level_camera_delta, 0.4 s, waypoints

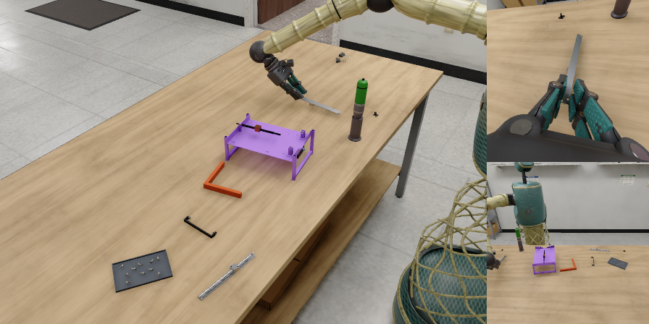R 200 890 1618, 67 73 -15, -56 36 -75, 15. Base. Camera 946, -2 61 79, 100 3 0

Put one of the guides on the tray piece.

R534417485497502552485 B500500500
